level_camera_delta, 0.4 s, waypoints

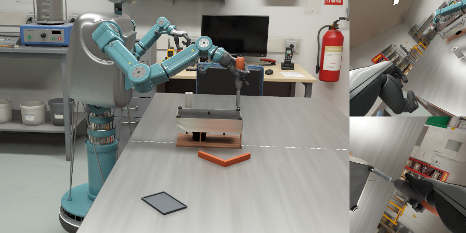R 278 316 1703, 34 43 -83, 90 11 43, 0, tips 65 97 79, 21 31 72, 6 30 69. L 65 311 2617, 33 91 -27, -70 42 57, 15, tips 17 -25 106, 17 -68 108, 7 -44 74. Base. Camera 1323, 0 26 96, 100 -2 0

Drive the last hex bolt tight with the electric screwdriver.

R502500502500500500500t499500500i501501493m499506491 L501500500500500500501t500500500i500501500m500500499 B500499500
